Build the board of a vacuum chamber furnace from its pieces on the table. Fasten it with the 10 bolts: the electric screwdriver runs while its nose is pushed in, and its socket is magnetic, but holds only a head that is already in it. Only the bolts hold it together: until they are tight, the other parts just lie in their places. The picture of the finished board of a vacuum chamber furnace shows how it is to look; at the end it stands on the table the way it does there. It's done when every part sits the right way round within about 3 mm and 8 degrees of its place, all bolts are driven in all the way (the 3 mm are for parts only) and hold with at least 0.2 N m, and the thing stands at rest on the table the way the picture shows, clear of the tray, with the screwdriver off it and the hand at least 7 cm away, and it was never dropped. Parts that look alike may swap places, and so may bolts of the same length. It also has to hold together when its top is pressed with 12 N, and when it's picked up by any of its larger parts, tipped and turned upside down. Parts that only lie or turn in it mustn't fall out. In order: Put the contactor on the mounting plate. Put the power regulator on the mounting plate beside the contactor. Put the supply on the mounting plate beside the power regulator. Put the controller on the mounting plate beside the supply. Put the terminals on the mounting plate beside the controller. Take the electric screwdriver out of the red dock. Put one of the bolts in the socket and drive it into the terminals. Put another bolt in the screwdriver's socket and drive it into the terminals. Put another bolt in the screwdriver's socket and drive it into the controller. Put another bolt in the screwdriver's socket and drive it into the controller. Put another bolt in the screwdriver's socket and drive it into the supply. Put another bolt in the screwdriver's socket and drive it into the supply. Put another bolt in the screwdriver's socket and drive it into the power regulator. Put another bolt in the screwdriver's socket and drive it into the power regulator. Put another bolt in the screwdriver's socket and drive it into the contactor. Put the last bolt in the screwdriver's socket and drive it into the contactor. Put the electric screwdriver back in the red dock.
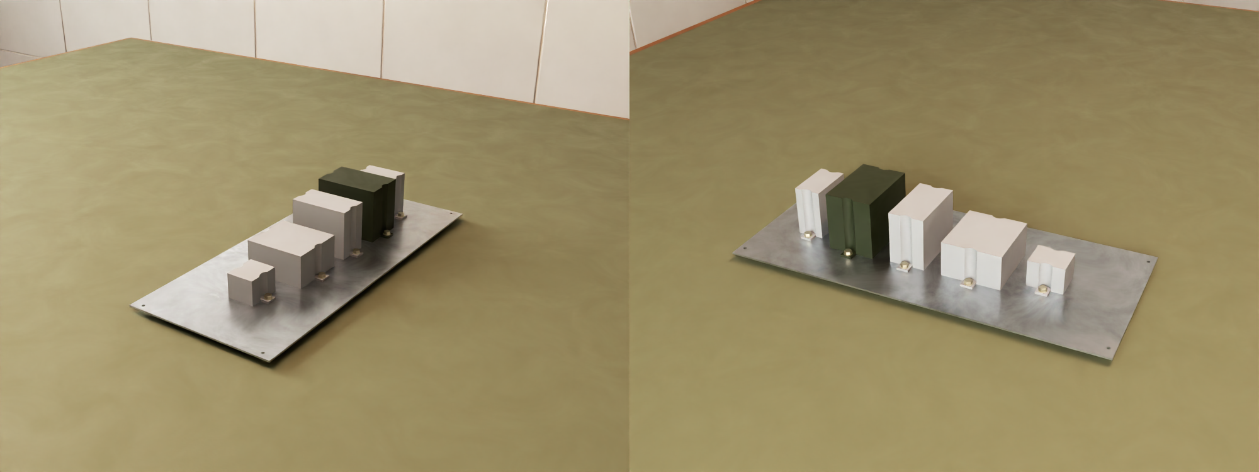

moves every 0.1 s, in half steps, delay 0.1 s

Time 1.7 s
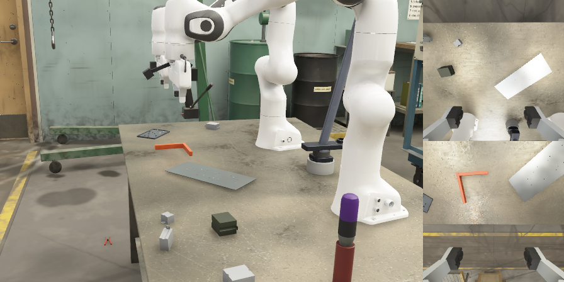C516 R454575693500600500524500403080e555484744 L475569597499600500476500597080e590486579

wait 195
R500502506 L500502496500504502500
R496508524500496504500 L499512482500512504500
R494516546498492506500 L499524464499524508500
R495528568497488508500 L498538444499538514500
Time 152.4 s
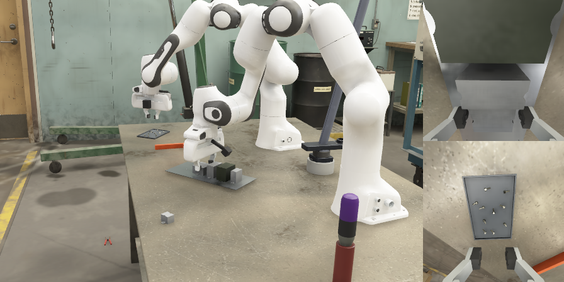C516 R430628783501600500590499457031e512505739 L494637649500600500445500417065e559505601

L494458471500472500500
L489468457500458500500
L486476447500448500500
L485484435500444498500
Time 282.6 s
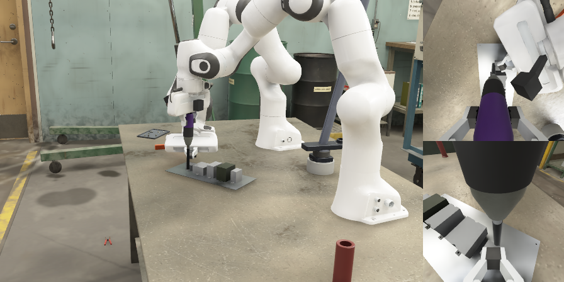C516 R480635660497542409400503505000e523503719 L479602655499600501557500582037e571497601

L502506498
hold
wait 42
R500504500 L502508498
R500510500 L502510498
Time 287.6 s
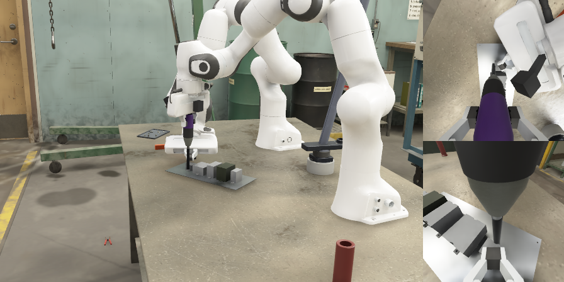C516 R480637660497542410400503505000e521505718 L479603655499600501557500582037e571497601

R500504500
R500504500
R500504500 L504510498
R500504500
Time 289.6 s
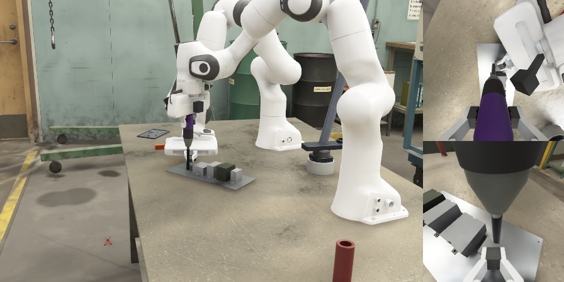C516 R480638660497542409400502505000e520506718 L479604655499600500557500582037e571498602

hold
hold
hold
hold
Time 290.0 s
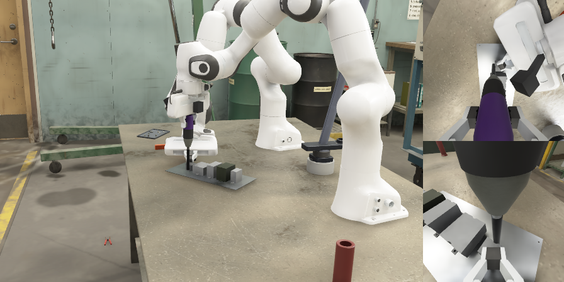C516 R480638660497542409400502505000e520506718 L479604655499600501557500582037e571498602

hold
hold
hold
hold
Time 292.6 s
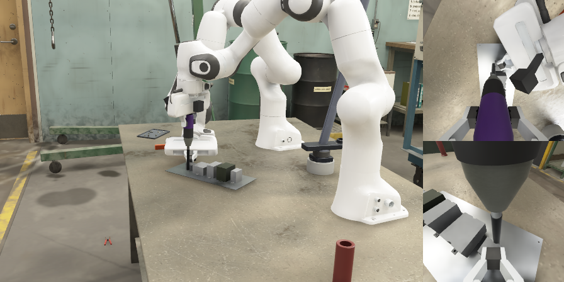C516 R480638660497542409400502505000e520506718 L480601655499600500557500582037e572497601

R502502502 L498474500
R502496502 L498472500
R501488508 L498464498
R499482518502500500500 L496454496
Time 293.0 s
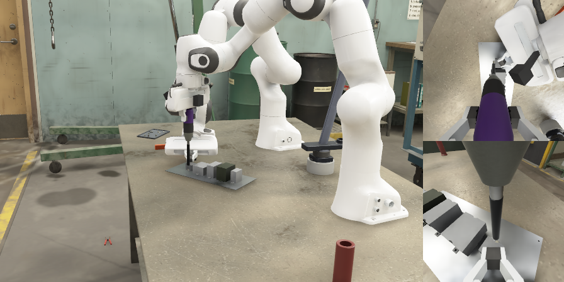C516 R480637661497542410400503505000e521505719 L479595654500600500557500582037e573496600

R491476537506502500500 L498454496
R486470555512502499500 L500462498
R476468574518504499500 L500476500
R469470588522504500500
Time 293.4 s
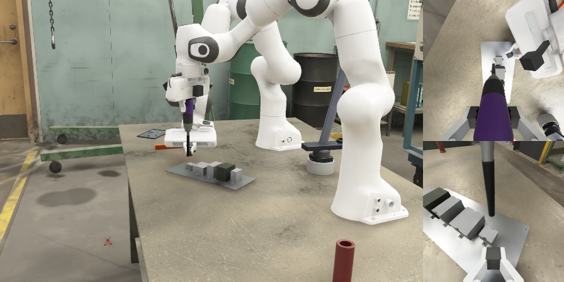C516 R478631672495550413400502507000e526498726 L479588654499600500557500582037e576494598

R466476596524504498500 L500498498
R466484598524506496500
R464494599526506498500 L500498500
R466498600526506498500
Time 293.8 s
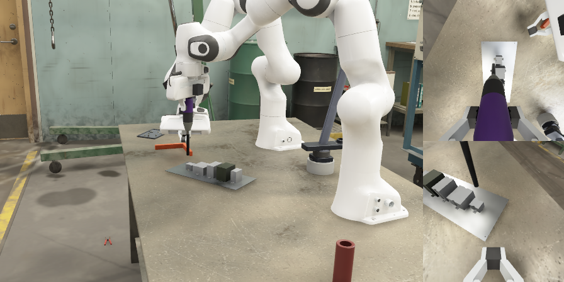C516 R470628693493564424401502511000e531493734 L479588654500600500557500582037e576494598

R464502601526506496500
R462504605526506496500
R464504605526506498500
R466504602524506498500
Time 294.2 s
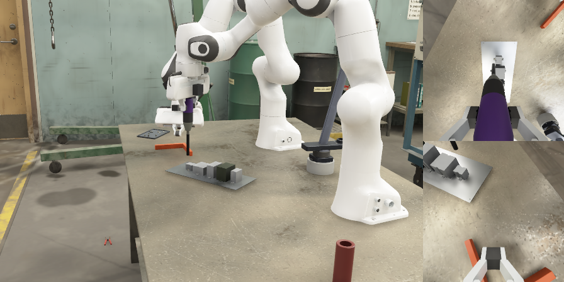C516 R463628715492578438401502516000e531492739 L479589654500600500557500582037e576494598

R466502600524506496500
R464502601527506494500
R464502601526506496500e486508501
R462504603526506496500
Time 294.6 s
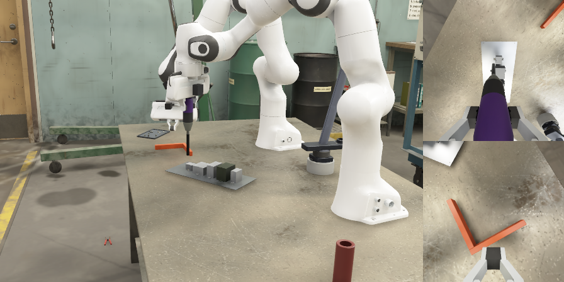C516 R456629737493588453402503521000e529493741 L479589654500600500557500582037e576494598

R462502603526506496500
R464500603525506494514
R466500602525506494509
R466502600527506494500
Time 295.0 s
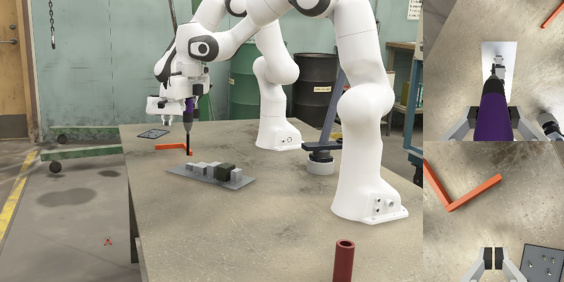C516 R448629759495595470403503525014e524496741 L479589654500600500557500582037e576494598

R466504600526506496500
R466510602524506496500
R466520602525506494500
R466528598525506492500
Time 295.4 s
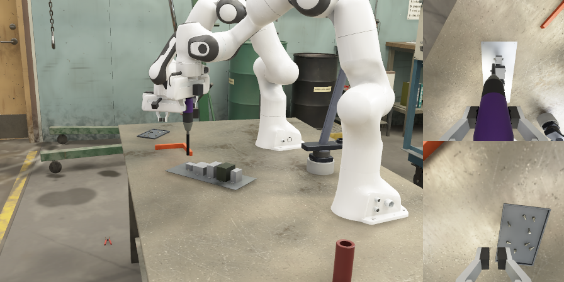C516 R441631781499599488405503530008e515502740 L479589654500600500557500582037e576494598

R471534584521504494500e445556488
R477540566518504495500
R487540539512502499500
R494532520506502500500
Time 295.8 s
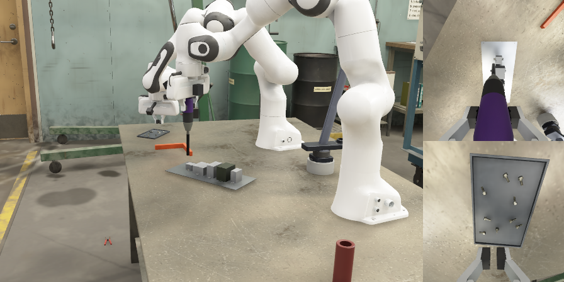C516 R436639796504600500406503533008e504513739 L479589654500600500557500582037e576494598

R497518508
R500508500502500500500
hold
hold
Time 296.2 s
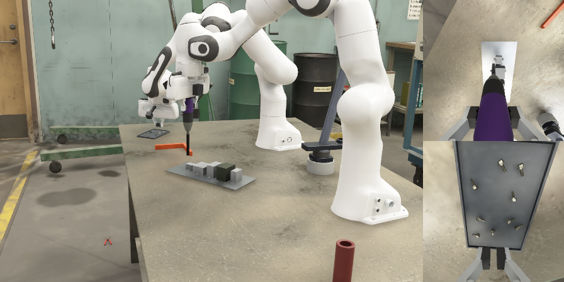C516 R436641797503600502406503533008e503515739 L479589654500600500557500582037e576494598

hold
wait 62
L504494504
L511484517
R500504500 L522470530
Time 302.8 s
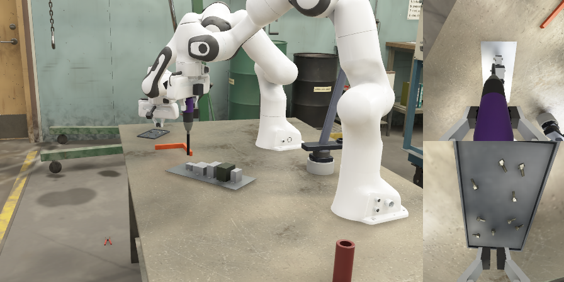C516 R436641797503600502406502533008e503515739 L480588655500600500557500582037e576494598

R502510500500504500500 L533456543
R502516502500508500500 L540448551
R502518502500510502500 L544446558
R502518500500508502500 L543446560
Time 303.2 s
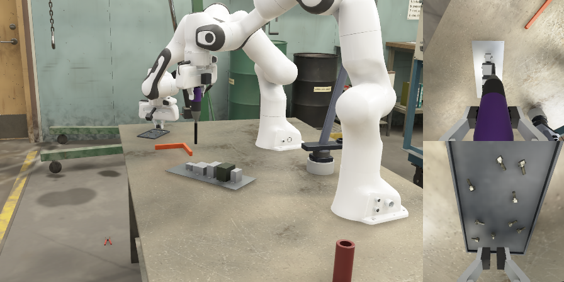C516 R436645797503600502408502539008e501517739 L490576667499600500557500582037e581491597

R500514498 L545446562
R500510498 L544450558502502502500
R500506500 L538458549
R500506502 L531474537500500500500
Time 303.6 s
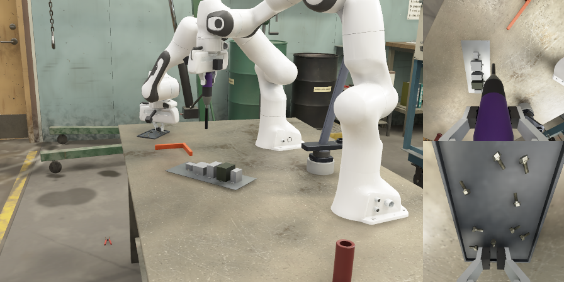C516 R436647797503600501408502539008e500518739 L499567679498600501557500582037e585490598

R498504500 L518488524
R498502500 L509498513
R500502500
hold
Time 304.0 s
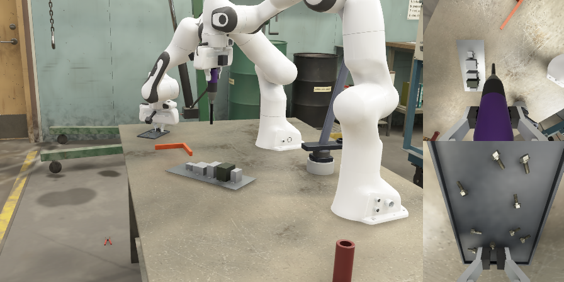C516 R436647797503600501408502539008e500519739 L501566681499600500557500582037e585490599

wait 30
R500500500500500500503
R500500500500500500503
R500500500500500500503
R498500500500500500496
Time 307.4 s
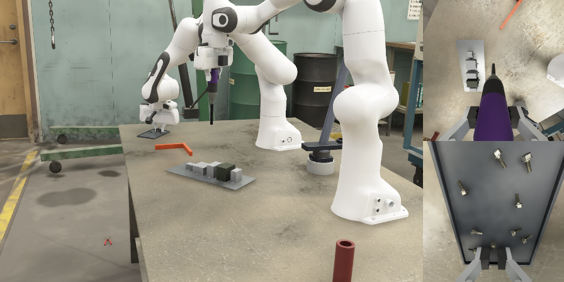C516 R436647797502600501408502539011e500519739 L500566681499600501557500582037e585490599

hold
R500500500
hold
R500500500500500500497
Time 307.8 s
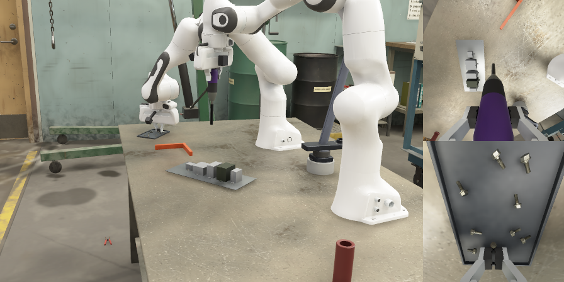C516 R436647797503600501408502539003e500519739 L500566681499600501557500582037e585490599

hold
hold
R500500500500500500515
R500500500500500500504
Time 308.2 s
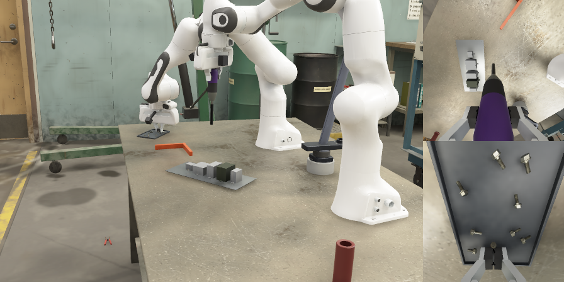C516 R436647797503600501408502539009e500519739 L500566681499600501557500582037e585490599

hold
hold
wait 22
R500498500
R500490498
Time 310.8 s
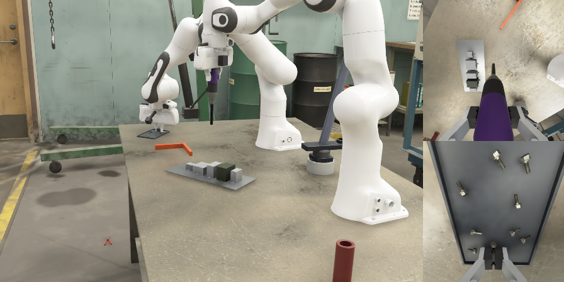C516 R436647797503600501408502539003e500519739 L500566681499600501557500582037e585490599

R500480494498498502500
R506472478492496503500
R515468457486492505500
R524470430477488508500
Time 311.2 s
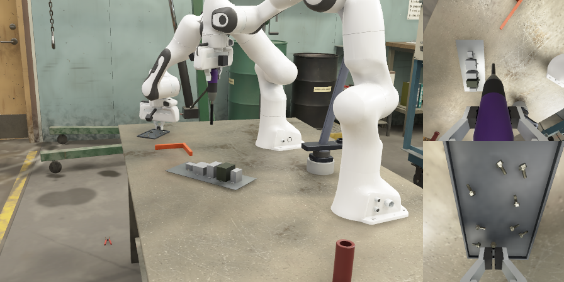C516 R437643794501600497407502537003e504513740 L500566681499600501557500582037e585490599

R529476412469484510500
R534480402463482509500
R536480399461482509500
R540478397461482509500
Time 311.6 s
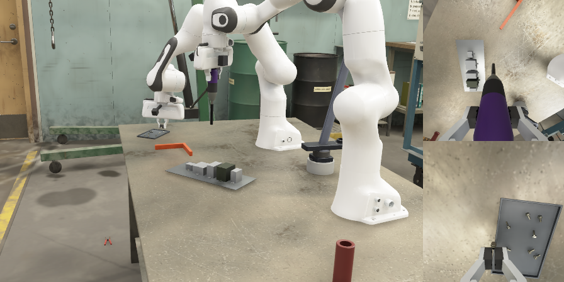C516 R445637772494595471403501523003e514502745 L500566681499600501557500582037e585490599

R544478397461480507500
R548480399459480505500
R550482402460480503500
R550480406460482501500
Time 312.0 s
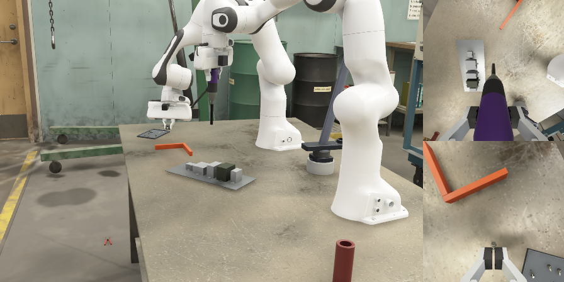C516 R453633752495585448401501510003e522497747 L500566681499600501557500582037e585490599

R550478406460480501500
R551478408458480499500
R553478408458480497500
R557478410460480497500
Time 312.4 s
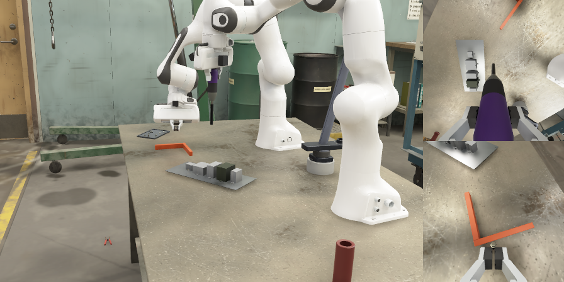C516 R464628732504567425400501495003e524495748 L500566681499600501557500582037e585490599

R559478410460480495500
R561480413458480493500
R563482415459480491500
R565482417461480489500e474520480
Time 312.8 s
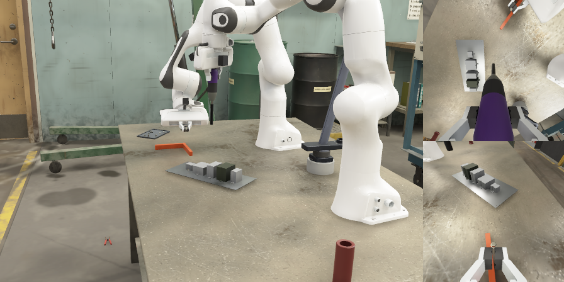C516 R477624713518542411402500480003e522496747 L500566681499600501557500582037e585490599

R565482417461480489500
R565482415461480487500
R561482417465482487500
R554484424471486490500
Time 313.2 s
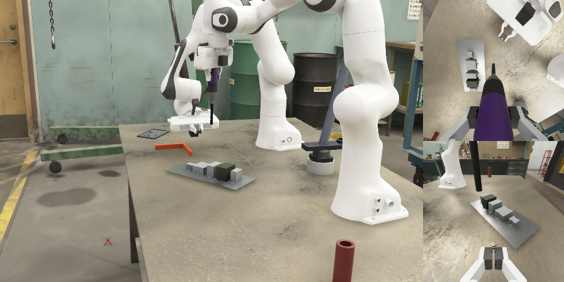C516 R491620694534515407406500466003e516501741 L500566681499600501557500582037e585490599

R545488435479490490500
R532492454487494493500
R518496471
R507500489498498500500
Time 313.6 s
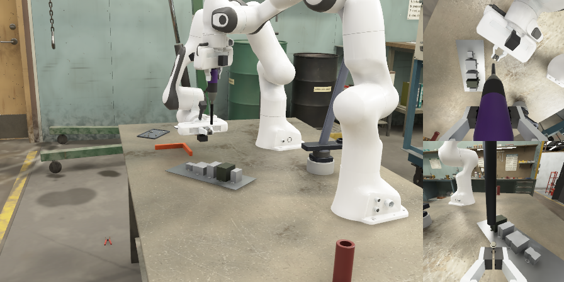C516 R499617681540500408408500460003e514503738 L500566681499600501557500582037e585490599

hold
hold
hold
hold
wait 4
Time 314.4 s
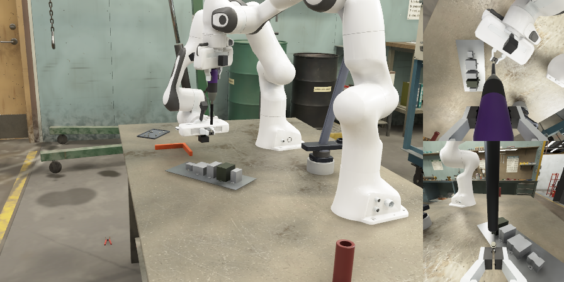C516 R500617681541500409409500459003e514504738 L500566681499600501557500582037e585490599

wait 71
L500500500
L498506500
L496512500
L494514500
L496514500
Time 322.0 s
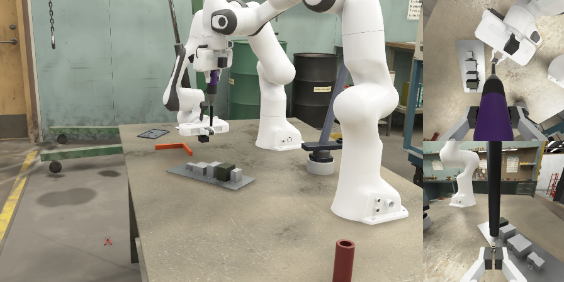C516 R500617681541500409409500459003e514504738 L500569681499600500557500582037e584491599

L498512498
L498510498
L498506500
L500508500
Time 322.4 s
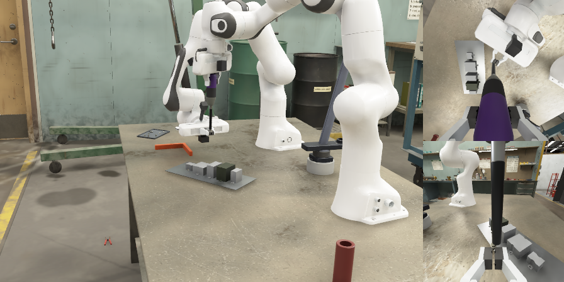C516 R500617681541500409409500459003e514504738 L499571681499600501557500582037e584491600

hold
L500506500
L500504498
hold
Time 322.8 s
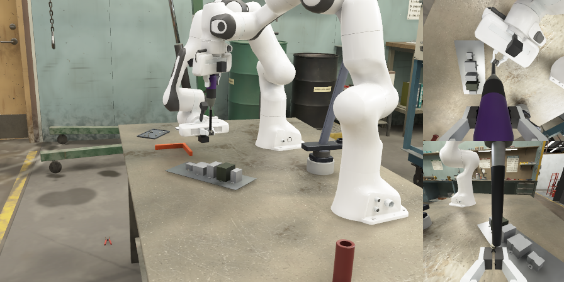C516 R500617681541500409409500459003e514504738 L499572681499600501557500582037e584491600

L502502496
L502502498
L500496498
L500492500
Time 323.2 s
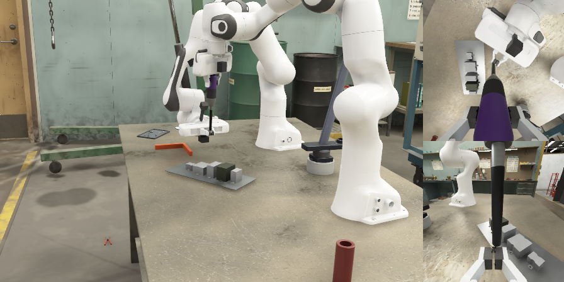C516 R500617681541500409409500459003e514504738 L500572680498600501557500582037e584491599

L500484502
L502480506
R502500500 L502480506
L502486504
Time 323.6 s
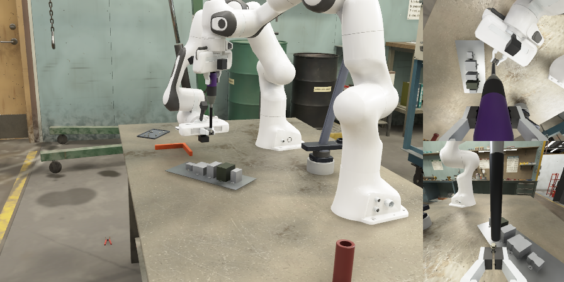C516 R500617681541500409409500459003e514503738 L500569681499600500557500582037e584491599

R500500500
hold
hold
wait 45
L502504500
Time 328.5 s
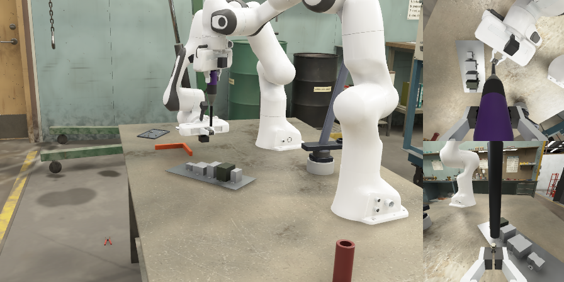C516 R500617681541500409409500459003e514503738 L500568681499600501557500582037e585491599

L502510502
L502514500
L502512500
L502508500
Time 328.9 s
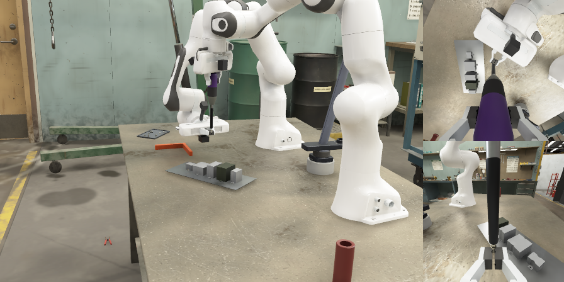C516 R500617681541500409409500459003e514503738 L500571681499600501557500582037e584491600

L500508500
L500508498
L500512498
L502512498
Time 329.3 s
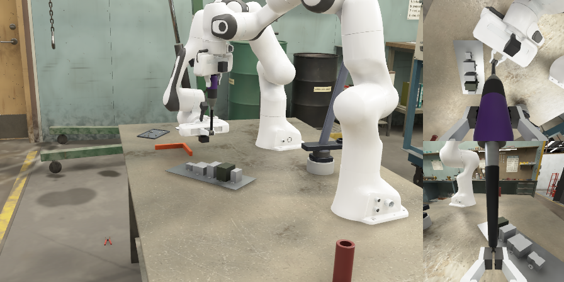C516 R500617681541500409409500459003e514504738 L500572681498600501557500582037e584491600

L500510498
hold
L500506500
hold
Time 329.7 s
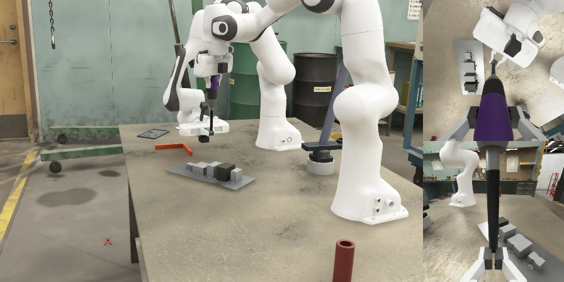C516 R500617681541500409409500459003e514504738 L500573681498600501557500582037e584491600

hold
L500502498
L500498500
L500498500
